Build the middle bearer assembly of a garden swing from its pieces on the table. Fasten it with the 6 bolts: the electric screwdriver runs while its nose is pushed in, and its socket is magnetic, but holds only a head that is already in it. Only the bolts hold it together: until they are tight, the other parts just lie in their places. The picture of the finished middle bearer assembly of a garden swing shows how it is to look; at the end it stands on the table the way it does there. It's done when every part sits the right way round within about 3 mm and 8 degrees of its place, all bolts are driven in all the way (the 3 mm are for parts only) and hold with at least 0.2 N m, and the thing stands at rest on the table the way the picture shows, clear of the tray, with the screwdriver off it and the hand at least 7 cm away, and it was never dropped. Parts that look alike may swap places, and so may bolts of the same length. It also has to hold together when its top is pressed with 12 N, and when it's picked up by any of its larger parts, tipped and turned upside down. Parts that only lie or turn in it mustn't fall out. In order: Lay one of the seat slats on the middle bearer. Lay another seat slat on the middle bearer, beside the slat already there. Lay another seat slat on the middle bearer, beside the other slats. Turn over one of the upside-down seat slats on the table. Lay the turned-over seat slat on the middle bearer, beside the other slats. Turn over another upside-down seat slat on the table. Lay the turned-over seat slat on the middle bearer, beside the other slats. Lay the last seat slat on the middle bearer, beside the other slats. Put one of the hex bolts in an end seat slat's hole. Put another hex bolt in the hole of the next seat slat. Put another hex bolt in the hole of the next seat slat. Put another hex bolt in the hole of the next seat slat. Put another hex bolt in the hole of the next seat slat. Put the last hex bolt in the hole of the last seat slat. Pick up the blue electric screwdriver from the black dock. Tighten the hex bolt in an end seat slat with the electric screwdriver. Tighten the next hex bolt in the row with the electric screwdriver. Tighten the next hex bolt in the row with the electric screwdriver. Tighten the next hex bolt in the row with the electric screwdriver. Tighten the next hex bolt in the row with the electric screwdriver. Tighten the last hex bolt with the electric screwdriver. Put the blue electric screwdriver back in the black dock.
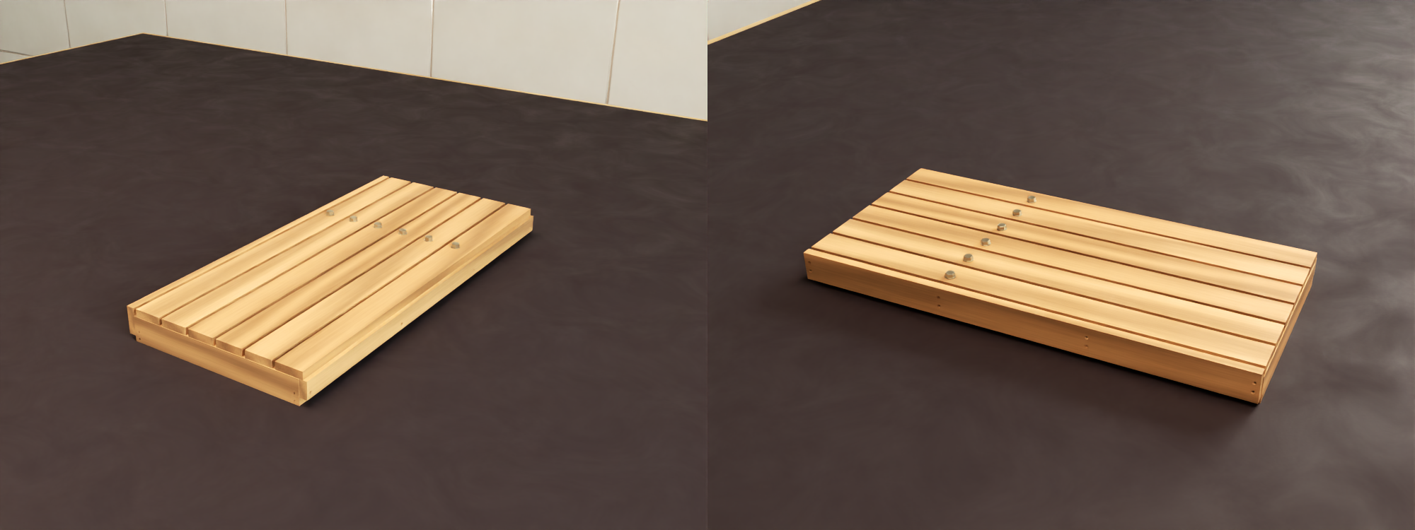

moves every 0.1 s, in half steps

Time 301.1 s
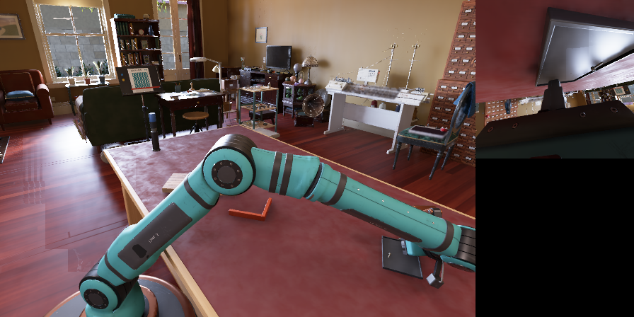C522 R625643422501562579400500502000

R500476500498502500500
R502466502494508500509
R506458506488516500500
R510454508482526501512
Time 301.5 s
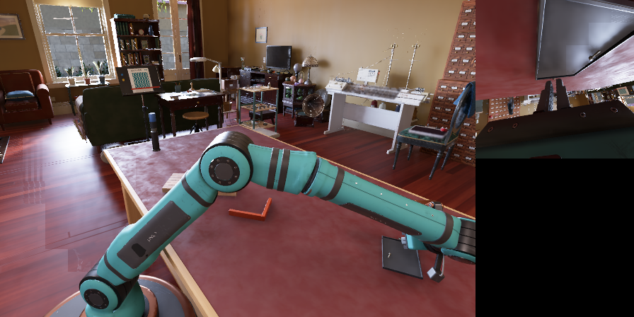C522 R625638422504564577400499506008

R517458509472538504500
R519462508466548505500
R519470507463558510500
R517476504462564513500
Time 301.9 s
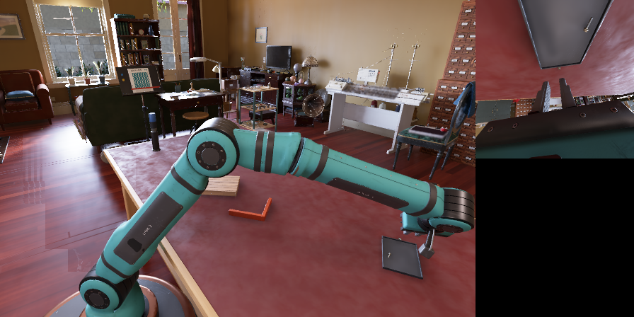C522 R629632424519577561405499531020

R515480499465570516500
R510486498470570516500
R506488494477560513500
R501494494484548512500
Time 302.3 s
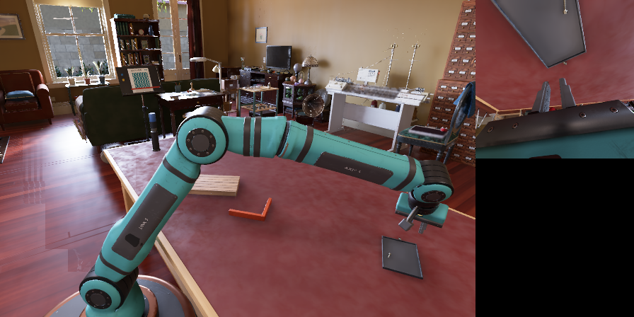C522 R631630424530588536425499566020

R499496493488540511500
R497496494489542511500
R497496495489552512500
R498496493489564517500
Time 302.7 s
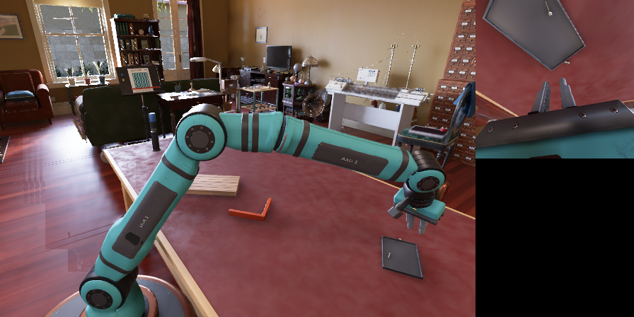C522 R631630423531592524441499581020

R497496491491574518500
R496498491492576519500
R494498493496578516500
R493498494498578514500
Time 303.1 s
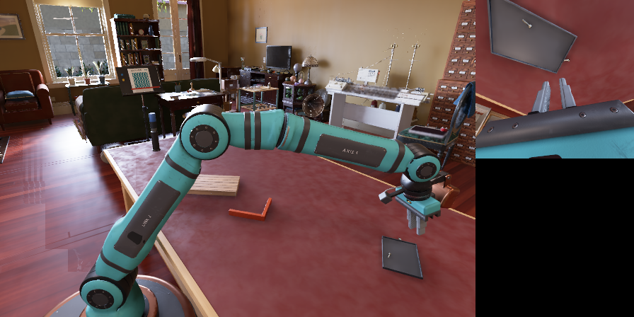C522 R631630422527596507480499598020

R492498499500578514500
R492498502500578514500
R492498503501578514500
R491500504503580512500
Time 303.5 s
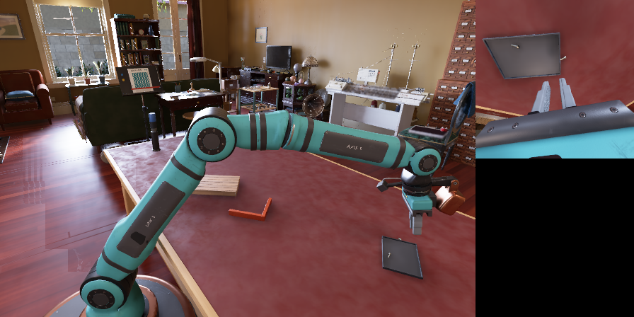C522 R630630422518598495533499595020

R491500505506580511500
R492502511506578508500
R493500514507578507500
R493500516508578506500
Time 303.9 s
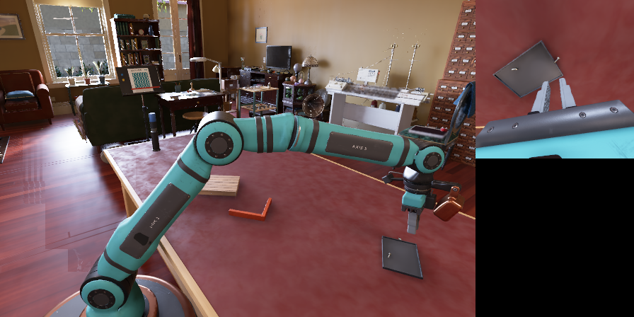C522 R629631423510599492568499573020

R493500519509578505500
R494504518508578506500
R493506521509578505500
R493508521507578503500
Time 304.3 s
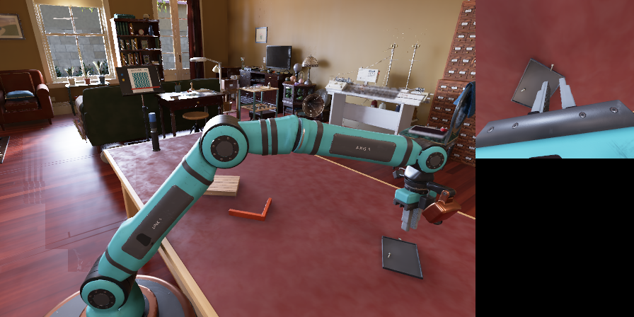C522 R628632427502600495596499528020

R491512523508576500500
R493516521506570499500
R493520520506560500500
R493524516506546500500
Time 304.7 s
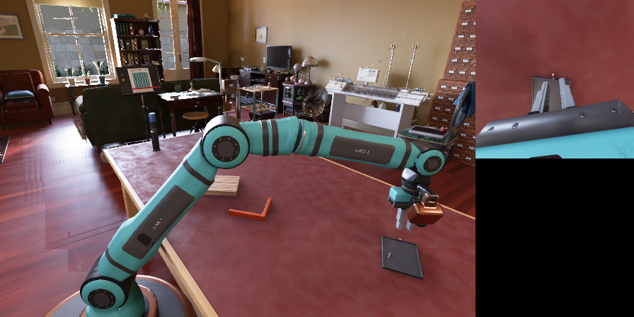C522 R627635431501600499599499485020

R494526511504530499500
R495524507502518500500
R499518502
R498512501
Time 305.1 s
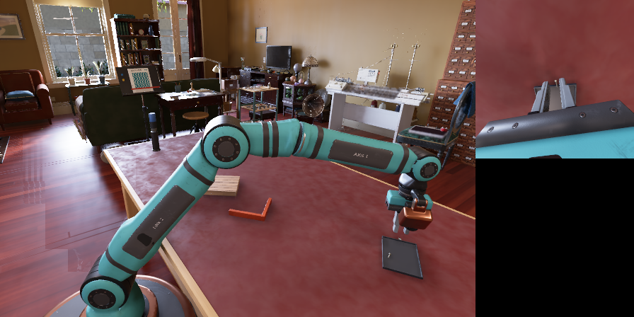C522 R626640432500600500595500470020

hold
R497500499
hold
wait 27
R498496501500500500503
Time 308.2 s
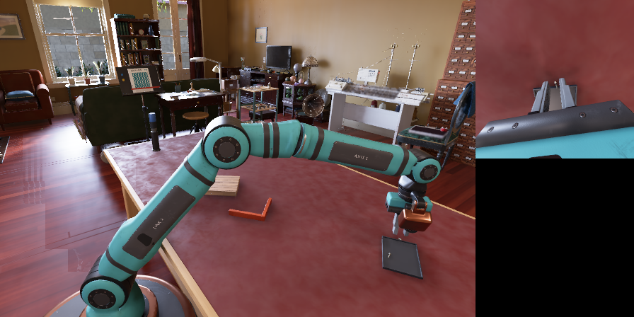C522 R626641432500600500596500470020

R498500501
R499504498500500500497
R499510498
R501516497501498497497
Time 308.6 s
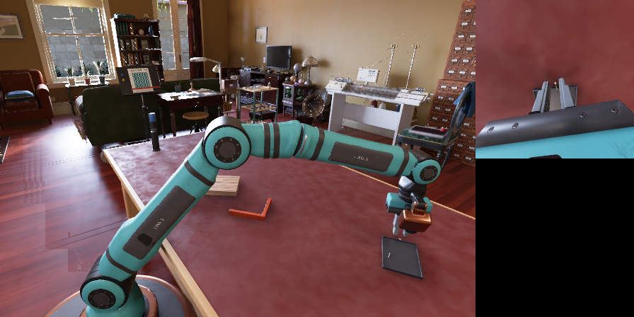C522 R627642432500600500596500470018

R499518498
R499514498499498498497
R498508499500500500500
R498504501
